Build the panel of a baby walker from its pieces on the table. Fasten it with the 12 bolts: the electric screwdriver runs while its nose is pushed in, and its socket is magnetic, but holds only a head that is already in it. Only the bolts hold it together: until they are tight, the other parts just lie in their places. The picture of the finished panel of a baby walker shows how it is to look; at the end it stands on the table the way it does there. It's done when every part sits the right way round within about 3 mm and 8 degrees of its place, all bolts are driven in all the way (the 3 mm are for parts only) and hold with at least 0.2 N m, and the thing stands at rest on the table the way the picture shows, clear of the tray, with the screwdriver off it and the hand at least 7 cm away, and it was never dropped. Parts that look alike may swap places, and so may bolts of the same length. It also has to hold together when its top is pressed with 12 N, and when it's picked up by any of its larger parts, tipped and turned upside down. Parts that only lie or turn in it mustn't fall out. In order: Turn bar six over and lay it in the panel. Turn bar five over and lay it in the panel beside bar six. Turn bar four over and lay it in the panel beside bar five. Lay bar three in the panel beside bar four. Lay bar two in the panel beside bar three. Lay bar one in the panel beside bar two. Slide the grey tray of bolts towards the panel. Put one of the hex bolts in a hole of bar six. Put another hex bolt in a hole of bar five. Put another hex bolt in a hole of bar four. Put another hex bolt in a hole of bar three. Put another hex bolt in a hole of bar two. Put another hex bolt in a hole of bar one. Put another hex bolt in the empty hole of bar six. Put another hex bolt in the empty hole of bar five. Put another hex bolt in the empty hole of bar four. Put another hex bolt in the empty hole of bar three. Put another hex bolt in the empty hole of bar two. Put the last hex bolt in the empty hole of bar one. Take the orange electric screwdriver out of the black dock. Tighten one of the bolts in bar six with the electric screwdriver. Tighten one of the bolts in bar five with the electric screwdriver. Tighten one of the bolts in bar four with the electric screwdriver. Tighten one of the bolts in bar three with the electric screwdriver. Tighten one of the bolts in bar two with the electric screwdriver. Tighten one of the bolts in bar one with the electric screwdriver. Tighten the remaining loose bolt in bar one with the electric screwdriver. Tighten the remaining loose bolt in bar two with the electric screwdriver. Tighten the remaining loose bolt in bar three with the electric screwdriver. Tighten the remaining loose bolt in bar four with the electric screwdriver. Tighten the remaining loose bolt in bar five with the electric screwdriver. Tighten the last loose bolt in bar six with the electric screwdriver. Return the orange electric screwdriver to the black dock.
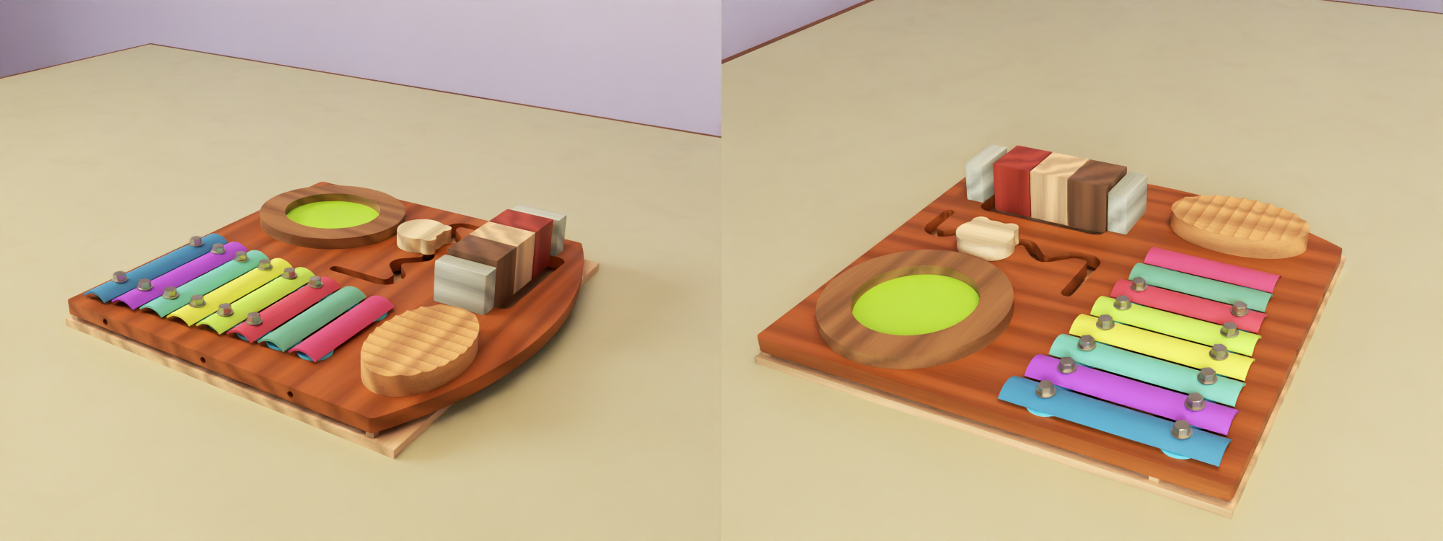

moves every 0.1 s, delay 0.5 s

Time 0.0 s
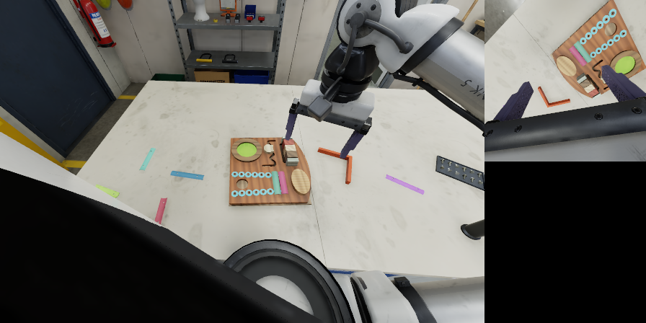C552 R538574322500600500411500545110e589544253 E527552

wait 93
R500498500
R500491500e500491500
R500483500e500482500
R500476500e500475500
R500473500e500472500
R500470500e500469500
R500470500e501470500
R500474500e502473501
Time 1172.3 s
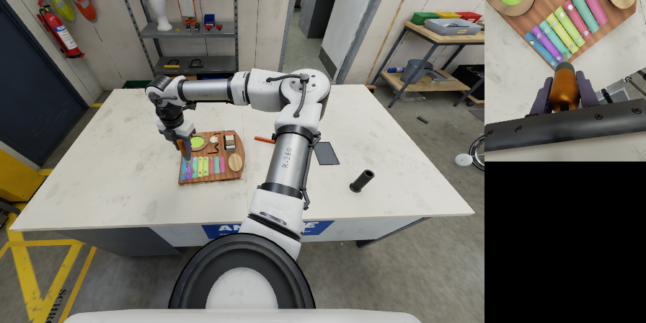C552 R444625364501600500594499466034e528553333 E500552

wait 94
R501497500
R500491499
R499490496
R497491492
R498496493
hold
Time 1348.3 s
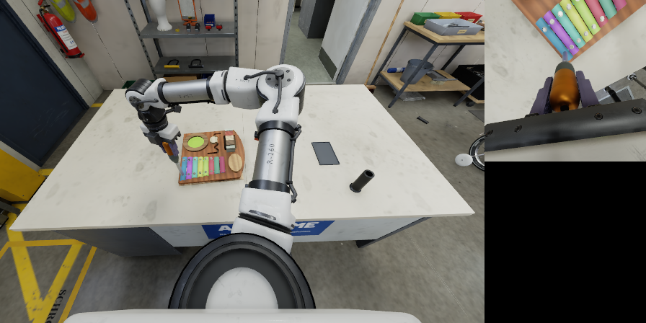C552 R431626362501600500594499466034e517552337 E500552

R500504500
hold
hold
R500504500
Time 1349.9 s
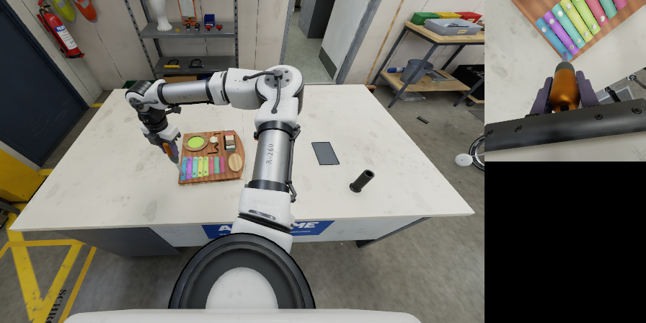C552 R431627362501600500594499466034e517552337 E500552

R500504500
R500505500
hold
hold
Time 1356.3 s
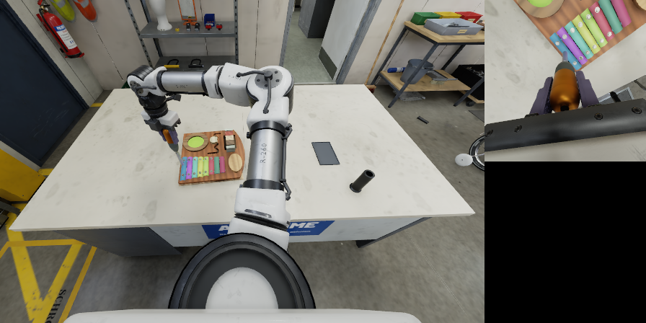C552 R430623377501600500594499466034e511554338 E500552

hold
hold
hold
hold
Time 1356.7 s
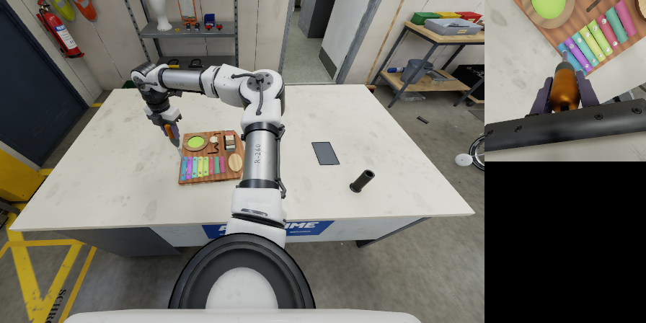C552 R429624381501600500594499466034e508555339 E500552

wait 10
R500500501
R500500502
hold
R500500500
hold
R500500500
R500500500
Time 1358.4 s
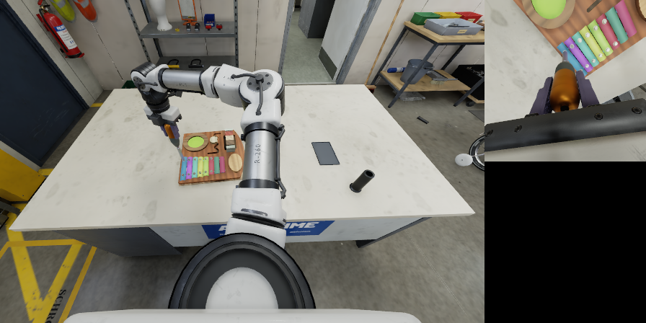C552 R429624381501600500594499466034e508556339 E500552

hold
R500501500
hold
R500501500
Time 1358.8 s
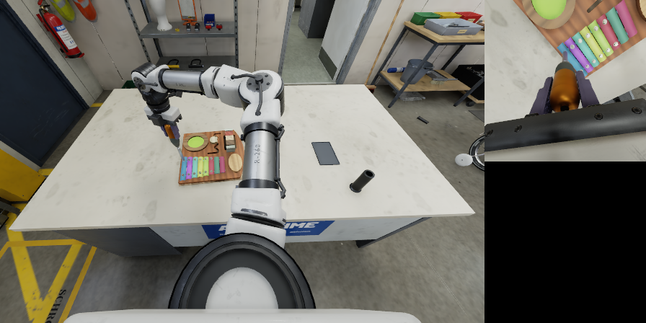C552 R429624382501600500594499466034e508556339 E500552

R500501500
R500501500
R500501500
R500502500
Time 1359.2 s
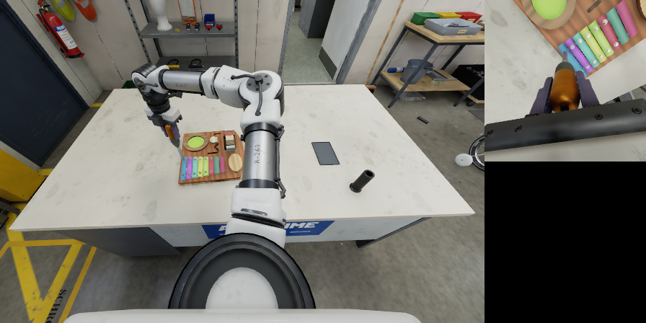C552 R429625382501600500594499466034e508556339 E500552

R500503500
R500504501
R500504501
R500504500
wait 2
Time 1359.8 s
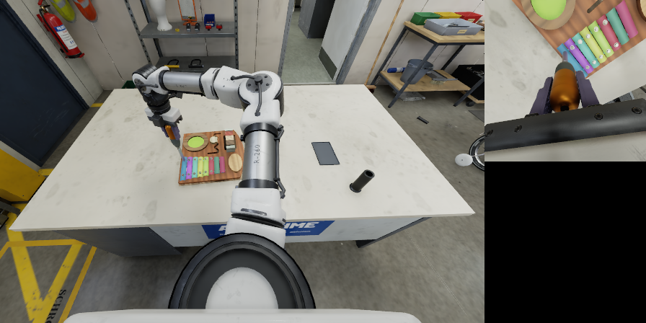C552 R429626382501600500594499466034e508556339 E500552

hold
R501504500
hold
hold
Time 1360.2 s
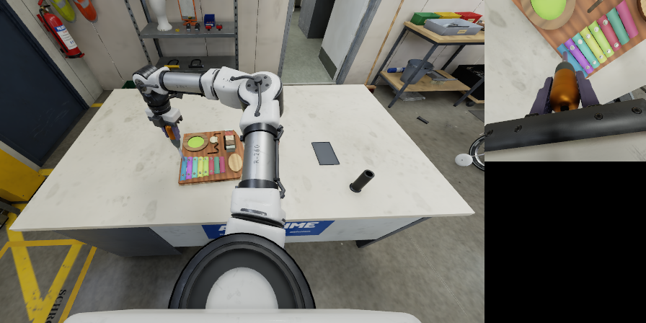C552 R429626382501600500594499466034e508557339 E500552

hold
R500504500
hold
hold
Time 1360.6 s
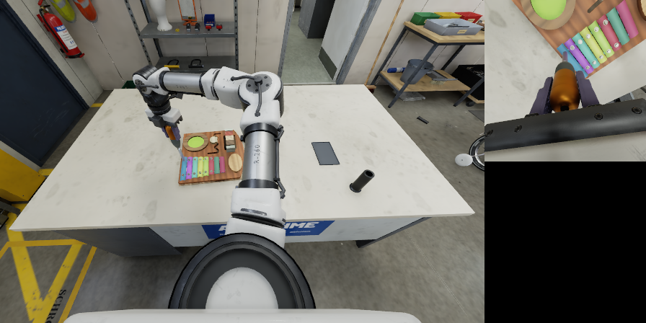C552 R429626382501600500594499466034e508557339 E500552

R500504500
hold
hold
hold
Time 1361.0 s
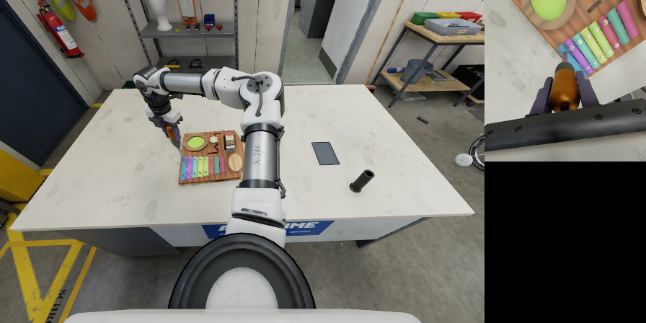C552 R429626382501600500594499466034e508557339 E500552

hold
R500504500
hold
R499504500
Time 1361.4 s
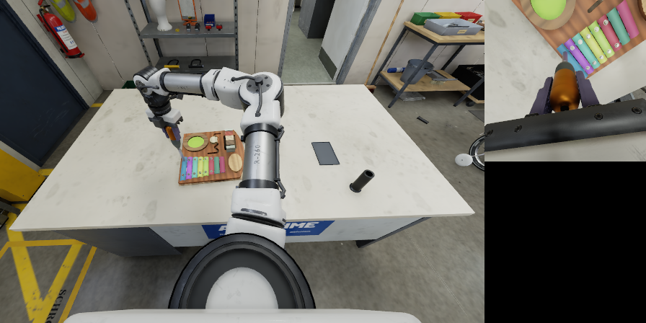C552 R429627382501600500594499466034e508557339 E500552

hold
R500504500
hold
R500504499
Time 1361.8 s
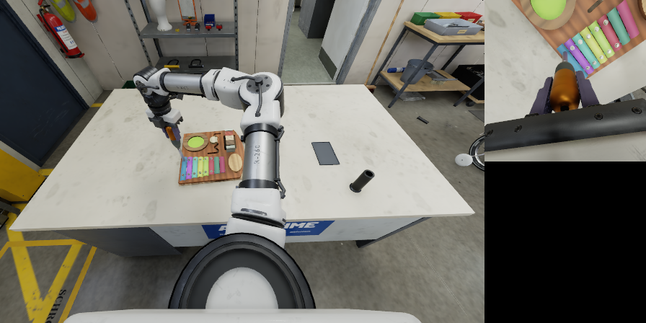C552 R429627382501600500594499466034e508557339 E500552

hold
hold
R500504500
hold
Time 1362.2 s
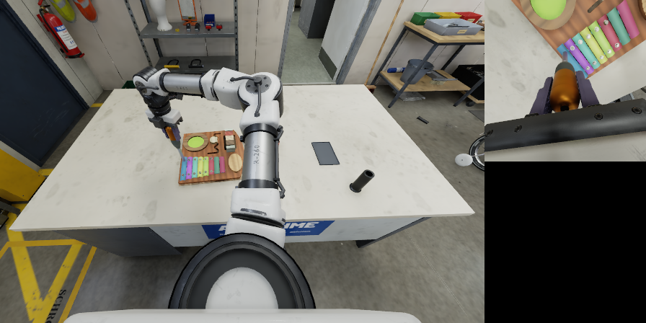C552 R429627382501600500594499466034e508557340 E500552

R500504500
hold
hold
hold
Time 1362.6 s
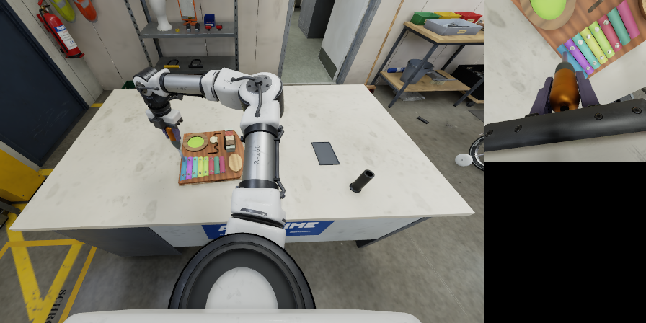C552 R429627382501600501594499467034e508557339 E500552

hold
hold
hold
hold
hold
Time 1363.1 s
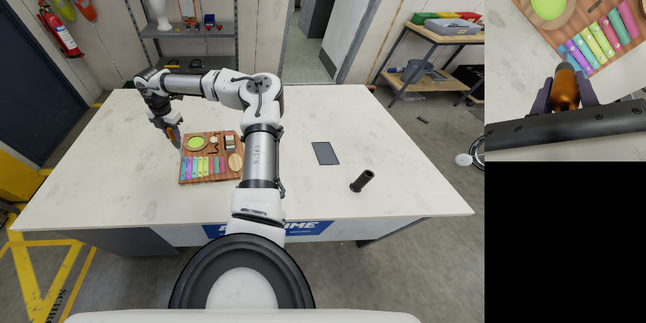C552 R429627382501600500594499466034e508557340 E500552

hold
hold
hold
hold
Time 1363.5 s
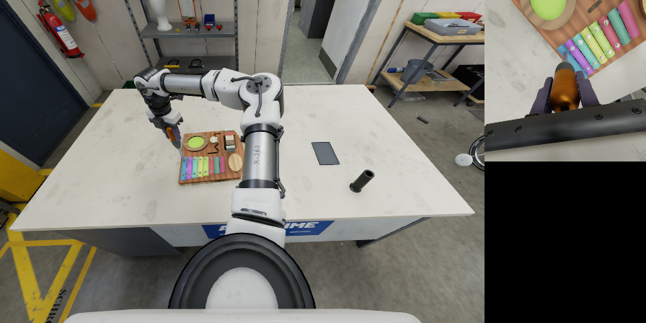C552 R429627382501600500594499466034e508557340 E500552

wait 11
R500500500
R500494500
R504490501
R511486502
R516488502
R515496502
R510502502
R505502501
hold
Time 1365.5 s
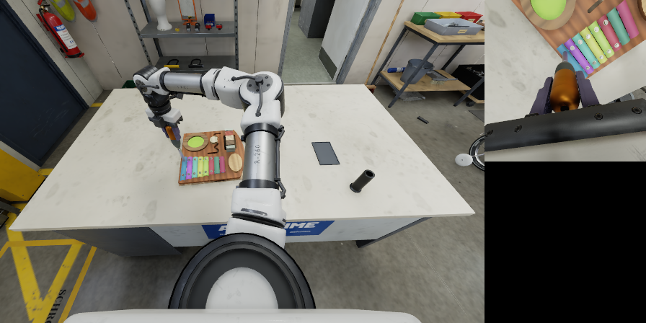C552 R431624382501600500594499466034e510556339 E500552

hold
hold
hold
hold
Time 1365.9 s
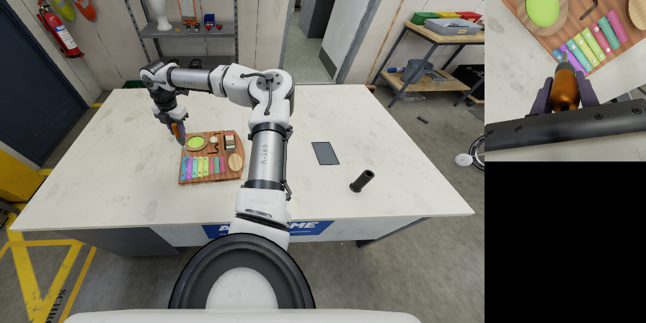C552 R435624383501600500594499466034e513555338 E500552

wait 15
R500498499
R501499499
R501500499
R500501499
R499501500
hold
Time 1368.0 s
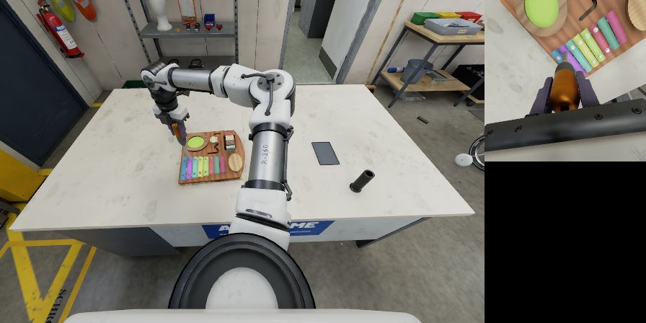C552 R435624383501600500594499466034e513555338 E500552

R500500500
hold
R500500499
R500501499
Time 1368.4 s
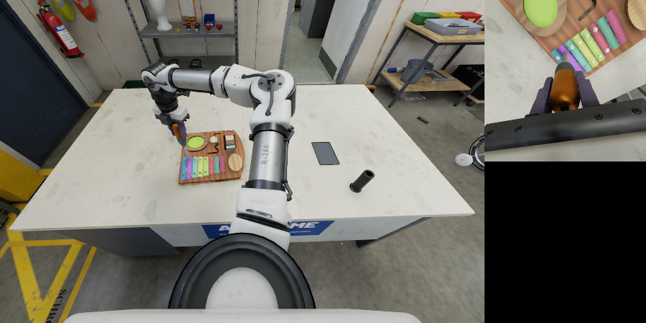C552 R435624382501600500594499466034e513555338 E500552

R500502499
R500503499
hold
R500504500
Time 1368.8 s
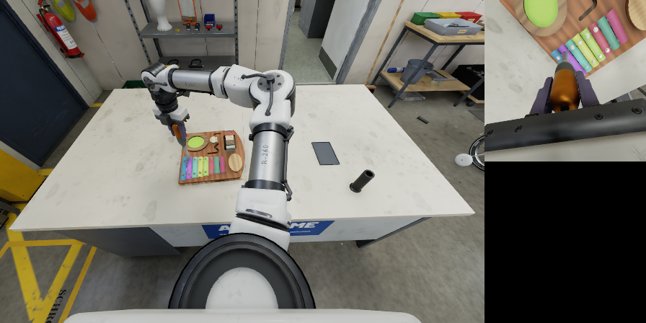C552 R435624382501600500594499466034e514555338 E500552

R500505500
R500505500
hold
R499505500
